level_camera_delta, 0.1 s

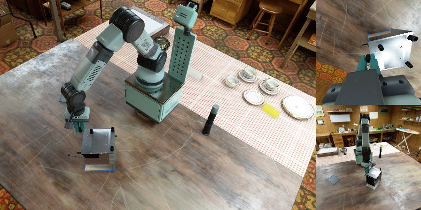R -248 962 685, 0 100 0, 100 0 5, 14. Camera 1198, 8 75 66, 99 -10 0

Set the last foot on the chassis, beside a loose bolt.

R525496463500508500486
